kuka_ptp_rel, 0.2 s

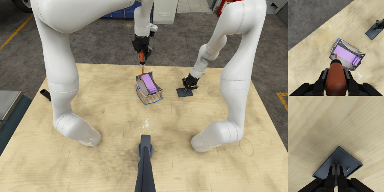R joints 9 42 16 108 -26 44 -15, 449 -299 30, -16 13 -98, -64 -77 0, 2. L joints 28 30 -12 68 6 83 -4, 484 38 305, 0 0 -100, -58 -82 0, 36. Camera -93 3 810, 51 2 -86, 5 -100 0

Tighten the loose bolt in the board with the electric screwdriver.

R: GRIP(0.0)
L: PTP_REL {A1 2.46, A2 -2.52, A3 -1.53, A4 3.55, A5 0.28, A6 -1.00, A7 -0.02}
L: GRIP(20.4)
